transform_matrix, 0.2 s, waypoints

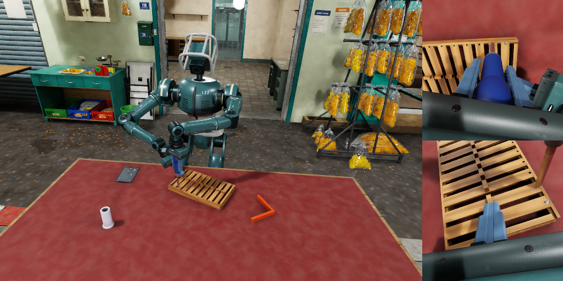R 471 20 823, 32 74 -59, 92 -40 0, 0. L 561 30 923, 0 1 -100, -52 -85 -1, 36. Base. Camera 1544 399 1625, -87 -18 -47, -22 98 3
right matrix: 0.232 0.918 0.321 0.471 0.542 -0.396 0.741 0.020 0.808 0.002 -0.590 0.823; gripper: 0.000
left matrix: 0.852 -0.524 0.005 0.561 -0.524 -0.852 0.008 0.030 0.000 -0.010 -1.000 0.923; gripper: 0.036
base: 0.000 0.000 0.000

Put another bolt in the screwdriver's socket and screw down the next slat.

right matrix: 0.233 0.918 0.320 0.471 0.542 -0.396 0.741 0.020 0.808 0.001 -0.590 0.823
left matrix: 0.851 -0.526 0.005 0.562 -0.526 -0.851 0.001 0.029 0.003 -0.004 -1.000 0.922; gripper: 0.000
